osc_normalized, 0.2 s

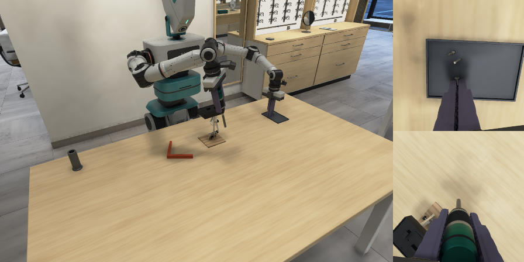R 557 -70 282, 2 24 -97, 49 -85 -20, 34. L 414 450 16, 1 -5 -100, 99 12 0, 2. Base. Camera 1342 -708 784, -71 46 -53, 56 83 -3

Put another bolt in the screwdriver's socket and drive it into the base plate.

[0.000, 0.000, 0.000, 0.000, 0.000, 0.000, 0.62, 0.004, -0.026, 0.077, -0.022, -0.001, -0.056, 0.99, 0.000, 0.000, 0.000]
